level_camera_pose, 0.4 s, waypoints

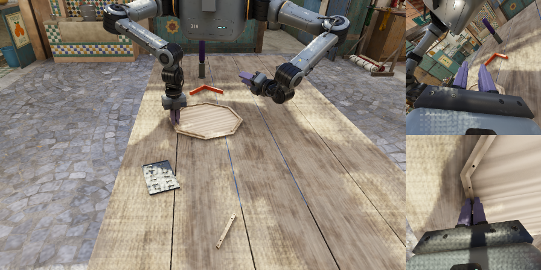R -115 570 1003, 0 100 0, 94 0 35, 8. L 182 411 1112, -61 0 80, 45 82 35, 27. Base. Camera 595, 0 54 84, 100 -1 0
R471643501500600500594500535008 L546603528439500580545582535027 B500500500

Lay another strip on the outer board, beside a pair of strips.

R471643501500600499594500535026
